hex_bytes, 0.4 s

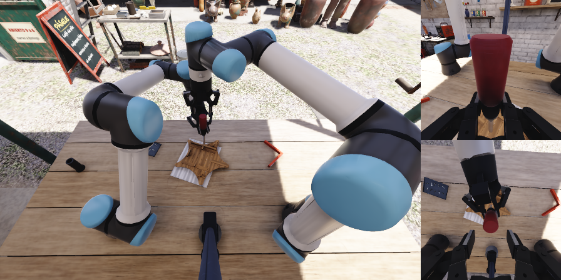R -33 467 498, 0 100 0, 100 0 6, 56. L -34 602 500, 25 31 -92, -97 0 -26, 29. Camera 855, 0 81 59, 100 0 0

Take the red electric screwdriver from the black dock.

8008019AF80080080057F8007FF800800800800FFF
